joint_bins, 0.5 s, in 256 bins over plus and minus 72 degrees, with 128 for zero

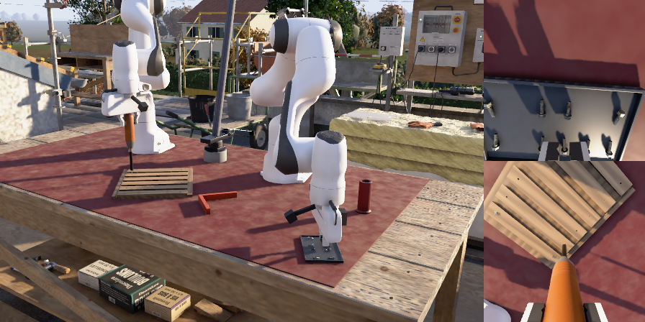R joints 28 -13 10 151 4 41 -45, 389 -103 980, 0 1 -100, 98 -17 0, 34. L joints -42 37 2 116 -3 27 -91, 519 738 785, 0 0 -100, -81 -59 0, 9. Camera 1625 1195 1341, -80 -52 -28, -55 84 1

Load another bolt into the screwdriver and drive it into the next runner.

128 129 128 129 128 126 128 79 128 130 128 128 128 127 128 30
